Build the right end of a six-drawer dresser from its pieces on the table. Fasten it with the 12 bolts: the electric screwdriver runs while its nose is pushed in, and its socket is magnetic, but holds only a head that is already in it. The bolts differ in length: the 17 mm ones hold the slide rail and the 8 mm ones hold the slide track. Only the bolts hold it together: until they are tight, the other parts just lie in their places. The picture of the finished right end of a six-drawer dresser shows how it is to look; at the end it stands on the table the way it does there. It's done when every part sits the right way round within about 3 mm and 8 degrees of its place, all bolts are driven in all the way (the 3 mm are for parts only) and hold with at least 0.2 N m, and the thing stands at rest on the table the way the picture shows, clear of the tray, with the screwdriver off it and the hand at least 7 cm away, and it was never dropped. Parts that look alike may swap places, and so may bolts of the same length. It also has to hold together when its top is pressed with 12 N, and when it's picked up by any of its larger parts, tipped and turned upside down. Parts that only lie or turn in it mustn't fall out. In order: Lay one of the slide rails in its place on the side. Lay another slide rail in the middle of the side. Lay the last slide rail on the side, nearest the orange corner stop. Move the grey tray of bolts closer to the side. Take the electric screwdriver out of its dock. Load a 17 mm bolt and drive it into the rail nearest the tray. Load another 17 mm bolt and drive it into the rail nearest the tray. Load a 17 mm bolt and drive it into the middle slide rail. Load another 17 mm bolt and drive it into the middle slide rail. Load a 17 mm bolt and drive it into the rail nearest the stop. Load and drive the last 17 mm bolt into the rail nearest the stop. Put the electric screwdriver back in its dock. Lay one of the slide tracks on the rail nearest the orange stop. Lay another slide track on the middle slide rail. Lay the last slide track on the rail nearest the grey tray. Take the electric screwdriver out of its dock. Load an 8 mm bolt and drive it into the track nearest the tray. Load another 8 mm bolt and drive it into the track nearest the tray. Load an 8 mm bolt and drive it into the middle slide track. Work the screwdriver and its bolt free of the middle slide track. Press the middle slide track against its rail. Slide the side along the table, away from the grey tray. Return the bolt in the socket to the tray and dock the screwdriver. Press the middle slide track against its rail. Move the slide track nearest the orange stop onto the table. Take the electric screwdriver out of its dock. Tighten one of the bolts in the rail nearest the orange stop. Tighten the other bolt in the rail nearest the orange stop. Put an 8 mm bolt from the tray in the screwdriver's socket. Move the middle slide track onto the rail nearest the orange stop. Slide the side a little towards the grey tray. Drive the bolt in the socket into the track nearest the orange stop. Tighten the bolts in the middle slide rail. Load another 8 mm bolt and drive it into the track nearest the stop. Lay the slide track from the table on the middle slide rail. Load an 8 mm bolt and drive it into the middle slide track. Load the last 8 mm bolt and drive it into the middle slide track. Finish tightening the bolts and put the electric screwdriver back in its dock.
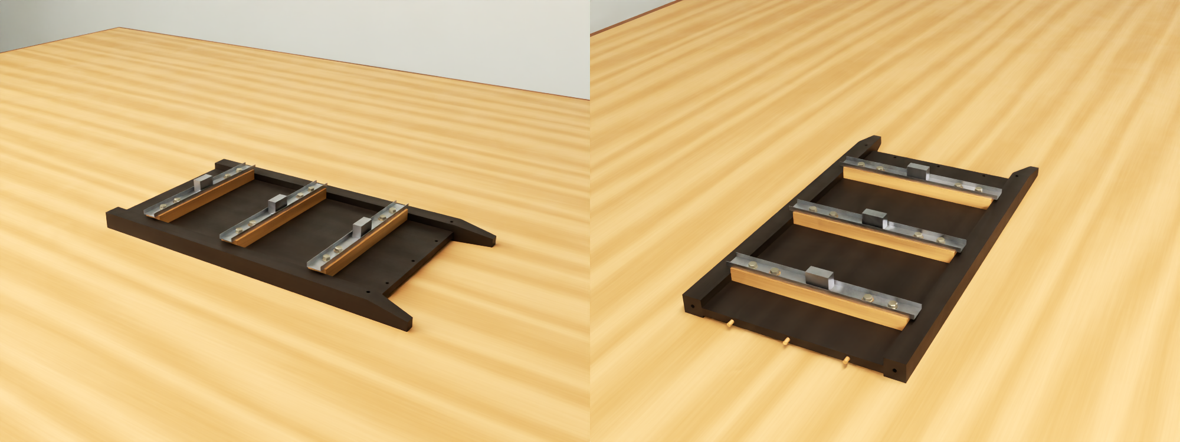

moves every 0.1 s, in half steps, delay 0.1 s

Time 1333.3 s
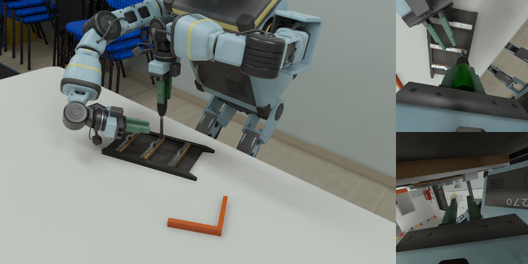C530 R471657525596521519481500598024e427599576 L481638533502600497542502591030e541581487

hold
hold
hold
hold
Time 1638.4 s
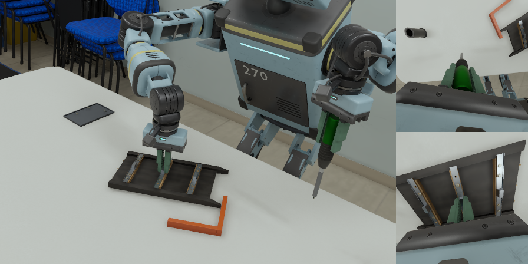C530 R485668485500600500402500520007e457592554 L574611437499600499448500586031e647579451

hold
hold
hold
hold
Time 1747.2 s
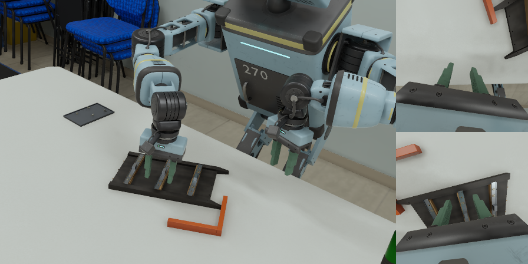C530 R482665471495600502402495519050e468601544 L561649469501600500441500580040e635591446

hold
hold
R500500500
hold
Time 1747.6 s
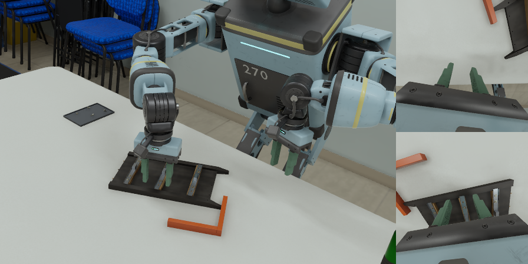C530 R482665468500600500402500519050e468602544 L561649469501600500441500580040e635591446

hold
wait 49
R500500500500502500460
R500500497500512503460
R499500498499522506460
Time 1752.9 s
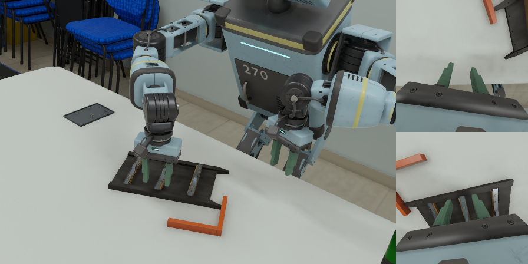C530 R482665468500600500402500521039e468602544 L561649469501600500441500580040e635591446

R497500500501528507468
R496500501499532508500
R494500499499532508500
R493500501499532508500
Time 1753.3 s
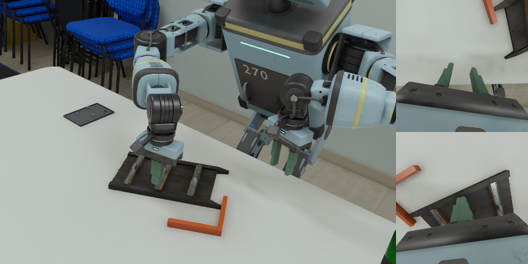C530 R481665468494600500409495541000e469602543 L561649468501600500441500580040e635591446

R493500501496532508500
R496498501495532509500
R496498501496532508500
R497498500496532508500
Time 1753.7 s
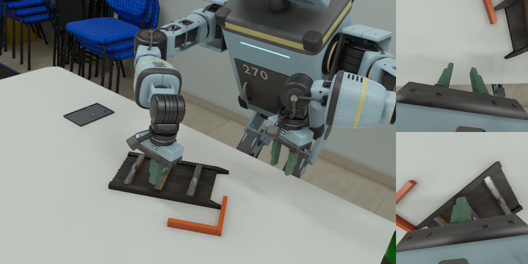C530 R480665468488599500422490562000e469601543 L561649469501600500441500580040e635591446

R494500499495532509500
R496498501493532508500
R494498499493530508500
R494498499493530508500
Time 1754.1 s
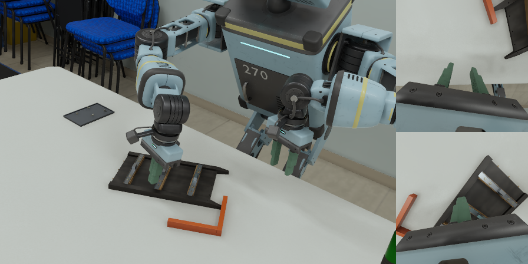C530 R479665468482598499440489579000e470601542 L561649468501600500441500580040e635591446

R494498499493532508500
R494498499493532508500
R496500501493530508500
R496500501492530509500
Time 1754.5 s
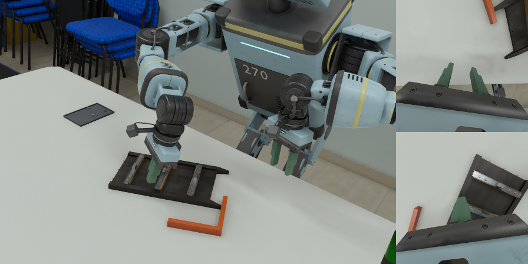C530 R478664468476597500461490591000e471600542 L561649469501600500441500580040e635591446

R494498499491530507500
R494496499491530507500
R493496501489530509500
R496500501491528507500
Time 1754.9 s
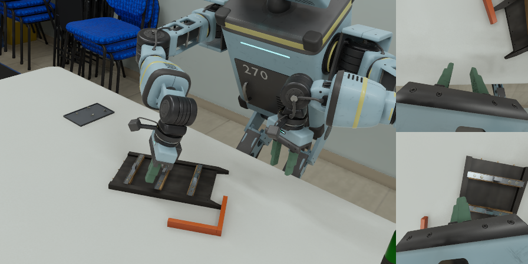C530 R476664468470595499483495598000e471600541 L561649469501600500441500580040e635591446

R497510500494520505500
R500516500495512504500
R500512500
hold
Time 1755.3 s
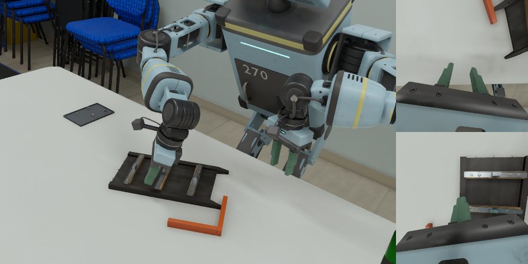C530 R476666468466594499496500600000e472601541 L561649468501600500441500580040e635591446

hold
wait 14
R500502500
R499508498
R499514498
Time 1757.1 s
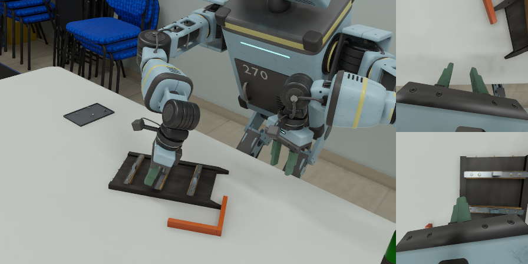C530 R476666468466594499496500600000e472601541 L561649469501600500441500580040e635591446

R500514500
R500512503
R498510501
R498508501
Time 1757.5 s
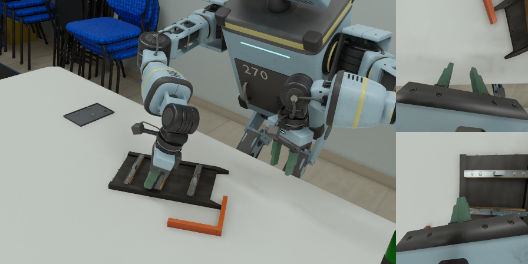C530 R476669468466594499496500600000e472603541 L561649468501600500441500580040e635591446

R500506500
R498506501
hold
hold
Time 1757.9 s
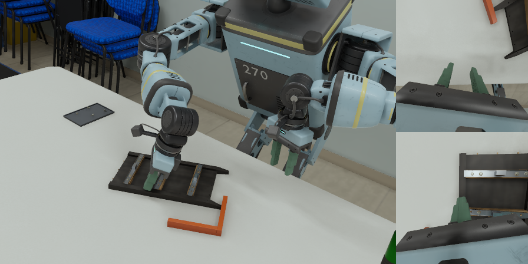C530 R475671468466594499496500600000e472603541 L561649468501600500441500580040e635591446

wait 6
R502500499
R506500498
R506500498
R507500499
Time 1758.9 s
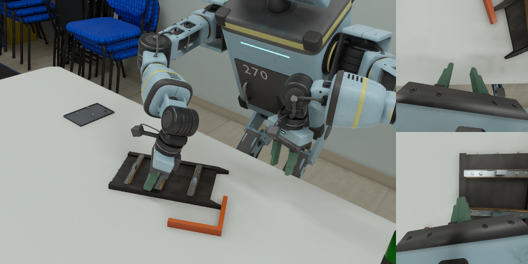C530 R476670468466594499496500600000e472604541 L561649469501600500441500580040e635591446

R506500501
R506500498
R504500499
R504500499
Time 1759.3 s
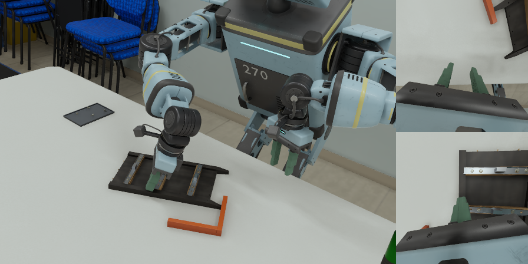C530 R477670468466594499496500600000e473604540 L561649469501600500441500580040e635591446

R504500499
hold
hold
hold
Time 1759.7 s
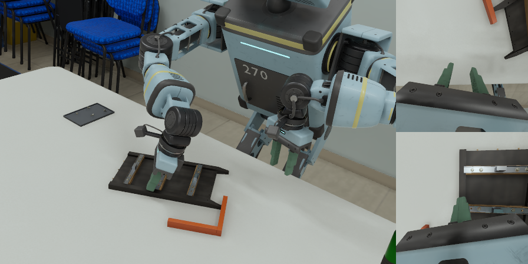C530 R477670467466594499496500600000e473604540 L561649469501600500441500580040e635591446

hold
hold
hold
hold
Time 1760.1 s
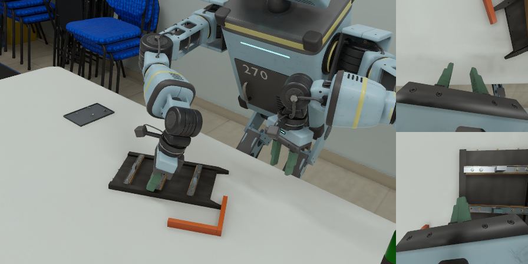C530 R477670467466594499496500600000e473604540 L561649469501600500441500580040e635591446

hold
hold
hold
hold
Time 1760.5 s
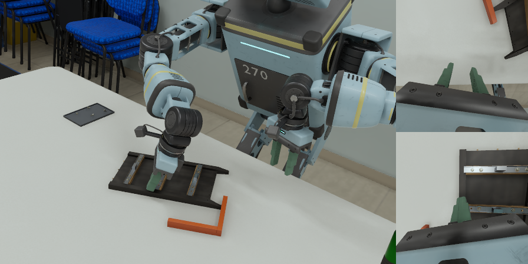C530 R477670467466594499496500600000e473604540 L561649469501600500441500580040e635591446

hold
hold
hold
hold
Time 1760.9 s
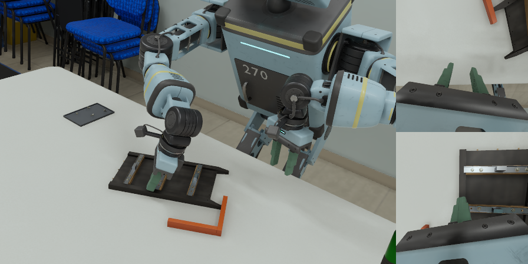C530 R477670467466594499496500600000e473604540 L561649469501600500441500580040e635591446

hold
hold
hold
hold
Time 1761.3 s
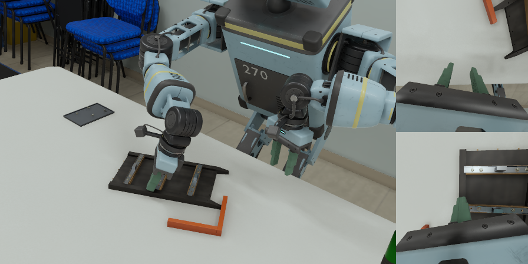C530 R477670467466594499496500600000e473604540 L561649469501600500441500580040e635591446

hold
hold
hold
hold
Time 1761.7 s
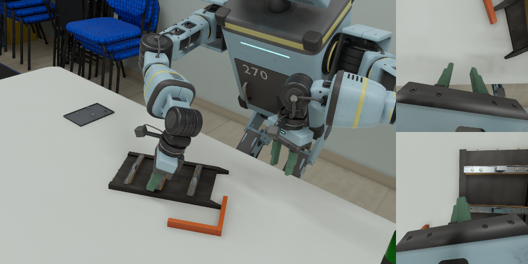C530 R477670467466594499496500600000e473604540 L561649469501600500441500580040e635591446

hold
hold
hold
hold
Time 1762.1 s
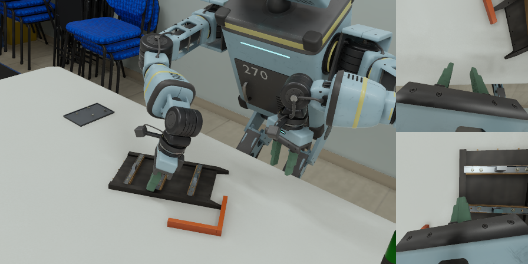C530 R477670467466594499496500600000e473604540 L561649469501600500441500580040e635591446

R504502499
R507502499
R510502500
R512504499
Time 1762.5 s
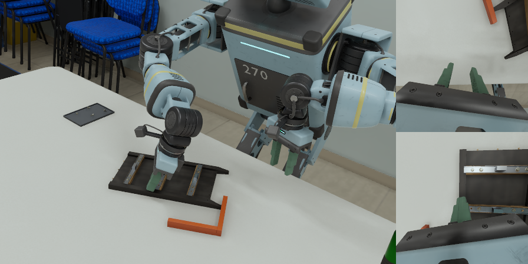C530 R477670467465594499496500600000e473604540 L561649469501600500441500580040e635591446

R514504499
R516504498500500497500
hold
R519504498
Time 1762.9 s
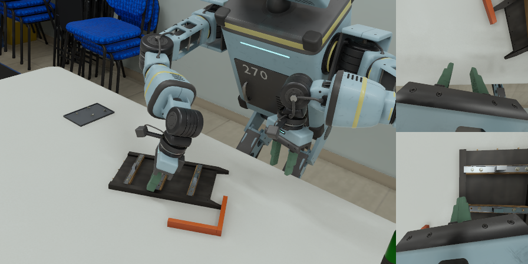C530 R477671467465594499497500600000e474604540 L561649469501600500441500580040e635591446

R520502497
R525502496
L503500500
hold
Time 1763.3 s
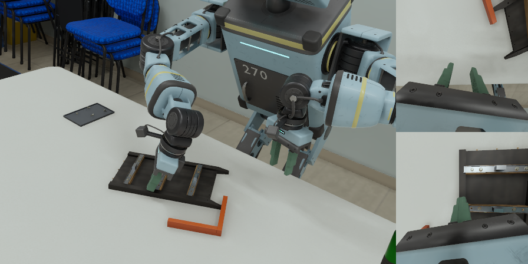C530 R478671467464593500497499600000e474604539 L561649469501600500441500580040e635591446

hold
hold
hold
hold
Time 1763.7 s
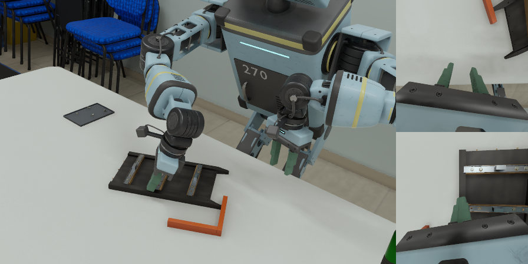C530 R478670467464593500497499600000e475604539 L561649469501600500441500580040e635591446

hold
hold
hold
hold
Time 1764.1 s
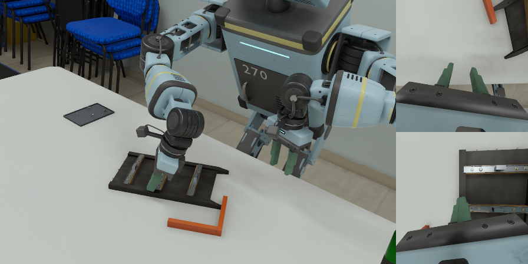C530 R478670467464593500497499600000e475604539 L561649469501600500441500580040e635591446

hold
hold
hold
hold
